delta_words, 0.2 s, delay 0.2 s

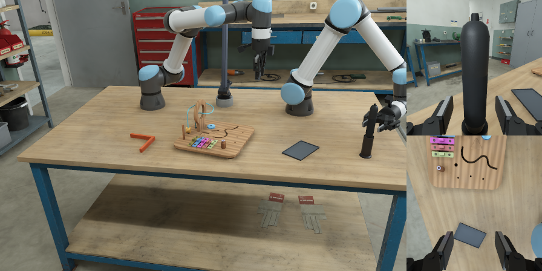R 214 466 1462, -2 100 0, 38 0 93, 56. L 658 661 1311, -79 9 -61, -62 -1 79, 57. Camera 796, -2 46 89, 100 5 0

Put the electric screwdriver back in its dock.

R right 0 L right 32 up 14 away 25 tipaway 0 close 1
